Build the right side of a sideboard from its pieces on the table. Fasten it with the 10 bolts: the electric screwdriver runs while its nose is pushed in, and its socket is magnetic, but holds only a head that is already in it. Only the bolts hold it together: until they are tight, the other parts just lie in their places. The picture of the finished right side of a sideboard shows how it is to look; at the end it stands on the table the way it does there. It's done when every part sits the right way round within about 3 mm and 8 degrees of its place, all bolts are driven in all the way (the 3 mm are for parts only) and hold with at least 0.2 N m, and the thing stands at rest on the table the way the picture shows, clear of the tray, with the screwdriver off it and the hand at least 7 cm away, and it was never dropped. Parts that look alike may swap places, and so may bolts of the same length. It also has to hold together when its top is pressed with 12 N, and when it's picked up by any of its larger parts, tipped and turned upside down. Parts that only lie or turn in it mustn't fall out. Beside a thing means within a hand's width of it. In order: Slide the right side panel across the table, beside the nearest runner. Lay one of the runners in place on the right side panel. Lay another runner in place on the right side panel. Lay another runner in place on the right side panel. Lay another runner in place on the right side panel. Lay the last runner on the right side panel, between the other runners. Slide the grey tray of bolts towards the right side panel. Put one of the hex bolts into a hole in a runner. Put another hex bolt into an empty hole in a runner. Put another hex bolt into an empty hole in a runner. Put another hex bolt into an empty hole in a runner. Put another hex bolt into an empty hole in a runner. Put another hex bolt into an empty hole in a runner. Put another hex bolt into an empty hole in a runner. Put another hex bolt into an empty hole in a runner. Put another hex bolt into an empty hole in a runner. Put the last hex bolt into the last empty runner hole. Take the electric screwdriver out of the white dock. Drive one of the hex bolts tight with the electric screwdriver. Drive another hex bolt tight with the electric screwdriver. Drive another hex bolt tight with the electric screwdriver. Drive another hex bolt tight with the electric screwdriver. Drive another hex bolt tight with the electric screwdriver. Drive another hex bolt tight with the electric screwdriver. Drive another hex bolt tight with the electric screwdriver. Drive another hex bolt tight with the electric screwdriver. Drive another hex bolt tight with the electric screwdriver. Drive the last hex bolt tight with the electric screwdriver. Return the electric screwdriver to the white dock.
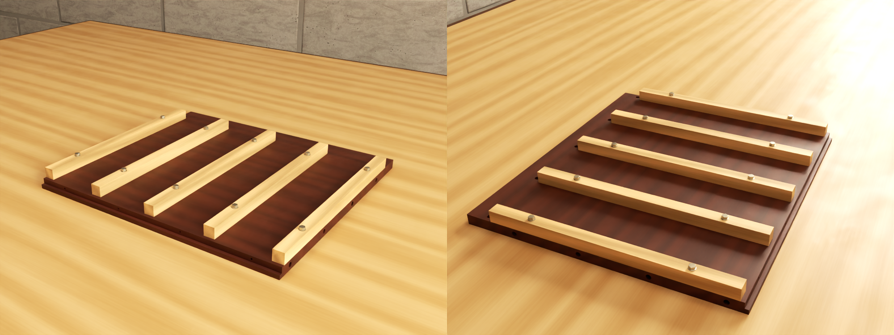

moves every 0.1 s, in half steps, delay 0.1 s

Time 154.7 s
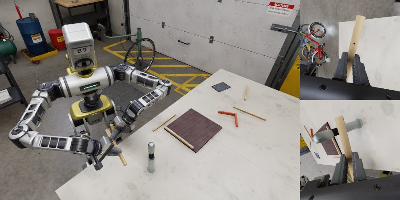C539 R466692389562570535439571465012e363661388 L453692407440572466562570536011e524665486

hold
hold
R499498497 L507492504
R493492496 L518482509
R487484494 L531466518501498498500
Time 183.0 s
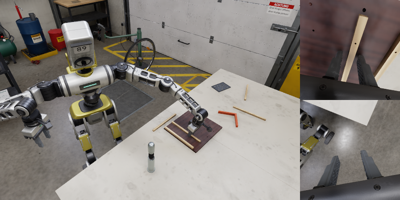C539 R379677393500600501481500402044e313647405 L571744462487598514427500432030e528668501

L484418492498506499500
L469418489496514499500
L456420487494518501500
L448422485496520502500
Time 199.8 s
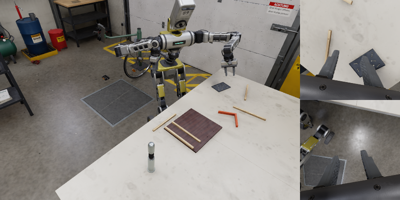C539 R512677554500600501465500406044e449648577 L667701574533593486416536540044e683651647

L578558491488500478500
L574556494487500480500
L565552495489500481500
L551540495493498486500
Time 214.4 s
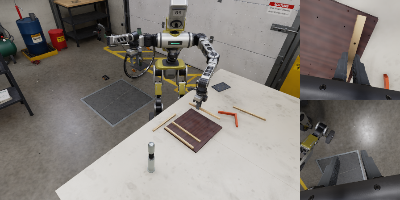C539 R471677583500600500427500432044e426650626 L585725506502600500568499573011e619661572

R506500494500498500500 L512500501 B500500442
R513500484500494500500 L527500503499496502500 B500500453
R518500476502492501500 L544500503499492502500 B500500465
R522500467502490501500 L554500502500490500500 B500500479
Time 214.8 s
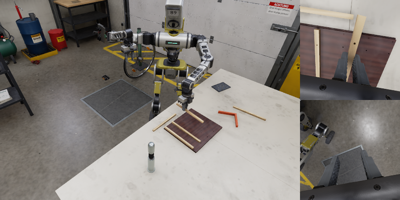C539 R462677596500600500418500443044e422650648 L564725503502600499578499562011e606661561

R524500463500490500500 L560500504500488500500
R523500465500490500500 L559500505500488500500
R520498473500490500500 L547500505502492501500
R513500484 L527500503502496501500
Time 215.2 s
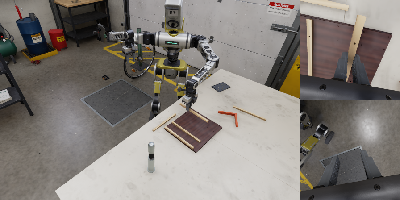C539 R465677590500600501421500438044e423649643 L573725504502600499574500567011e615660560

L511500502501498498500
hold
R500500500
R501500498
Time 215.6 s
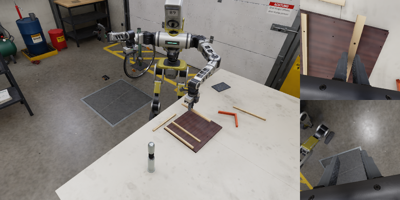C539 R466677589500600501422501437044e424648640 L575725504502600499573499568011e618660560

hold
hold
hold
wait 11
L507510500
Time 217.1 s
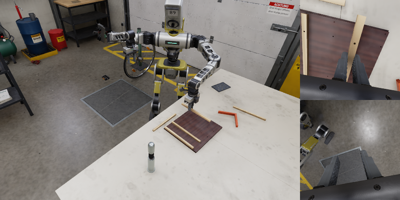C539 R466677589500600501422500437044e424648640 L575725504502600499573499568011e618660560

L517524497
L527544496
L534560496500498500500
L531564497
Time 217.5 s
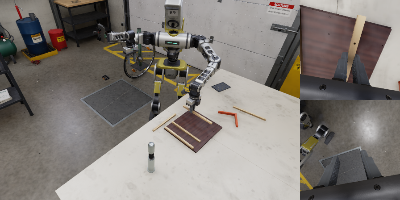C539 R466677589500600501422500437044e424648640 L579732503502600500573499568011e619663561

L521556497
L511544498
L504534498
L501522498499500502500
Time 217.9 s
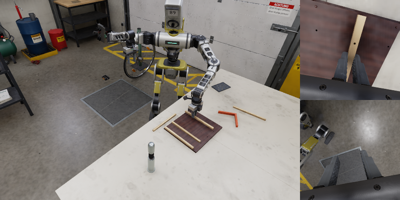C539 R466677589500600501422500437044e424648640 L583744503502600500573499568011e620669562

hold
hold
hold
hold
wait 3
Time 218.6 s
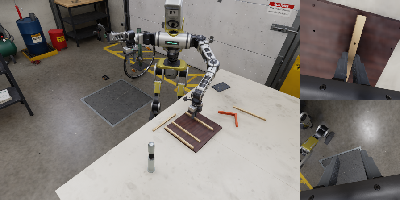C539 R466677589500600501422500437044e424648640 L583746503501600499573500568011e619670562

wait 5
L499500502
L501502503
L501502503
hold
L500504500
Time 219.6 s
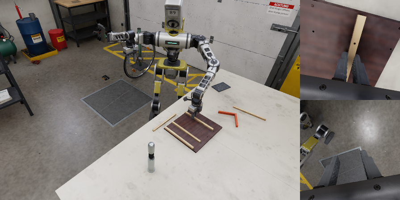C539 R466677589500600501422500437044e424648640 L583746503501600499573500568011e620670562

L500506500
L500508500
L499510502
L502510501
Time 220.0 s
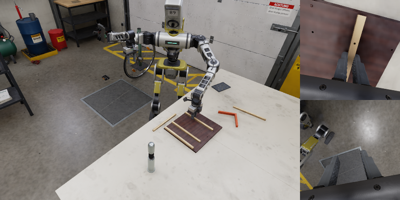C539 R466677589500600501422500437044e424648640 L583747503501600499573500568011e619671562

L502512501
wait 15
L502508501
L502504501501500498519
hold
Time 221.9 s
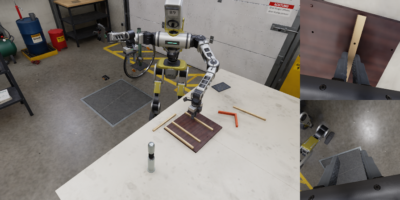C539 R466677589500600501422500437044e424648640 L583747503501600499573500568011e619671562

hold
hold
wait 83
L500494500
L500476500
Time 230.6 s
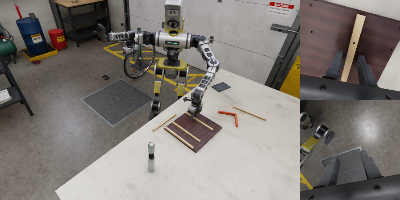C539 R466677589500600501422500437044e424648640 L584747503502600500573499568030e619671562

L506452499500500500514
L516430501
L539432506504498498500
L569448512509496494500
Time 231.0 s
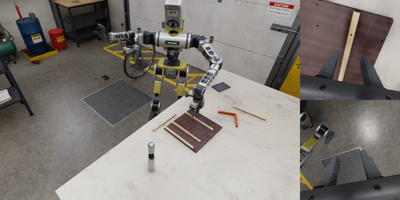C539 R466677589500600501422501437044e424648640 L588734504503600500573498569044e626664562

L590466516512494493500
L598478519510494492500
L600484523511496491500
L600486523511496491500
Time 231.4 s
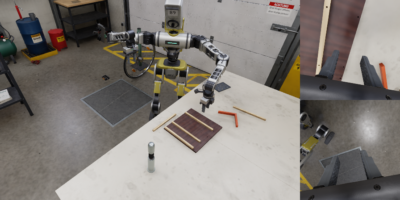C539 R466677589500600501422501437044e424648640 L606728508507599507570490571044e635661565

L599486520511494491500
L598486522511494491500
L599484520510496492500
L602486520508496491500
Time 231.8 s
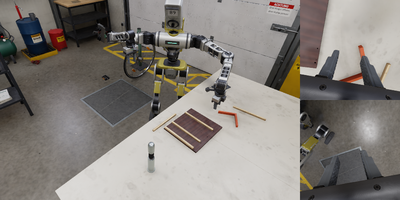C539 R466677589500600501422501437044e424648640 L630725513514598517566478572044e647658571

L602486520509496489500
L599484520509494489500
L592484520509494489500
L588486520508496491500
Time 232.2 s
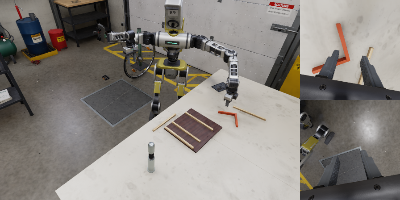C539 R466677589500600501422501437044e424648640 L650722518519595523561470573044e651657574

L573488517507498493500
L555490515506498494500
L532492509
L515496503501498498500
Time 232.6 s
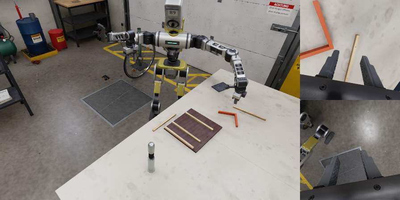C539 R466677589500600501422500437044e424648640 L664719521523593529559463572044e654656577

L503500499
hold
hold
hold
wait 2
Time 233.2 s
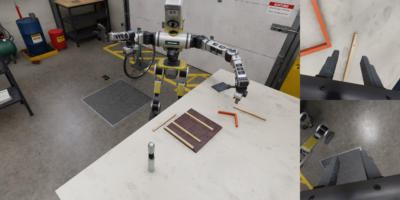C539 R466677589500600501422500437044e424648640 L665719522523593529558463573044e654656577

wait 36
L506506502497500501490
L517516504494500506500
L532532507488500511500
L546548506481500514500
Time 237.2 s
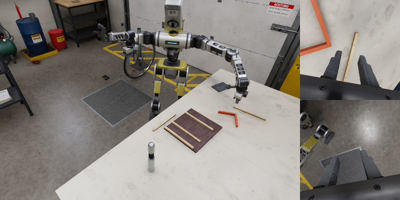C539 R466677589500600501422501437044e424648640 L667721522520595526559467574034e658657580

L557558509476500518500
L562562512474500521500
L556560510478500519500
L539556506480500516500
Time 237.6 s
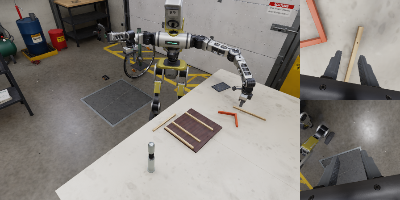C539 R466677589500600501422501437044e424648640 L678733524509599511562486577034e664660587

L524552504486500510500
L517546504
L508542503
L503538502
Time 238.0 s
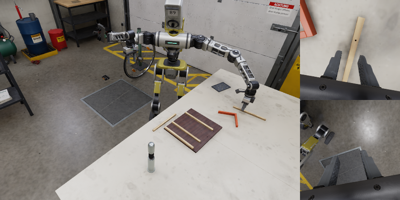C539 R466677589500600501422500437044e424648640 L684745526501600501562498578034e665666590

L500526500
L500512500
hold
hold
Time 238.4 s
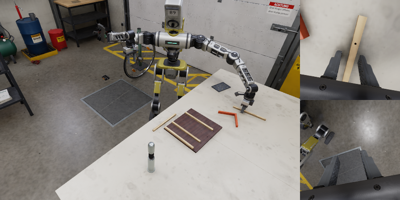C539 R466677589500600501422500437044e424648640 L685750526501600501562498578034e664668589

L500502500500500500466
hold
hold
hold
